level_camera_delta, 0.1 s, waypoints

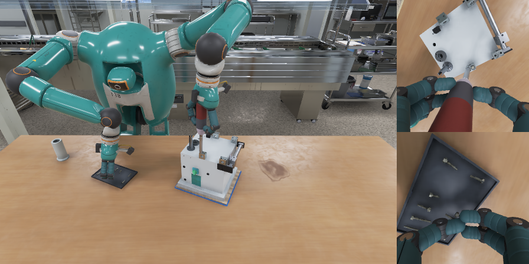R -333 583 609, -18 97 -14, 18 -11 -98, 0, tips 0 -6 128, 12 4 130, -12 5 130. L 12 343 563, -8 99 12, 54 14 -83, 21, tips 0 19 128, 12 -17 130, -12 -21 129. Base. Camera 607, 0 54 84, 100 0 0

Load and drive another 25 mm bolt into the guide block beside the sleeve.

R500490500500501500500t500501500i500500500m500499500 L500505500501499501485t500490496i500513491m500511494 B500500500
